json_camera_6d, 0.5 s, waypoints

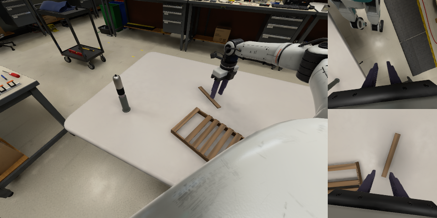R 298 -84 748, 0 68 73, 86 -38 35, 52. L -390 165 258, 0 67 74, -68 55 -49, 33. Base. Head -32 48. Camera 584, 0 -67 -74
{"right": {"position": [0.298, -0.084, 0.748], "rotation": [-0.515, -0.626, 0.586, 0.857, -0.378, 0.350], "gripper": 0.052}, "left": {"position": [-0.390, 0.165, 0.258], "rotation": [0.736, 0.500, -0.457, -0.677, 0.548, -0.491], "gripper": 0.033}, "base": [0.000, 0.000, 0.000], "head": [-0.559, 0.838]}

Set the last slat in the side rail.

{"right": {"position": [0.308, -0.095, 0.760], "rotation": [-0.386, -0.688, 0.615, 0.923, -0.286, 0.259], "gripper": 0.052}, "left": {"position": [-0.391, 0.165, 0.258], "rotation": [0.736, 0.500, -0.457, -0.677, 0.548, -0.491], "gripper": 0.033}, "base": [0.000, 0.000, 0.000], "head": [-0.558, 0.838]}
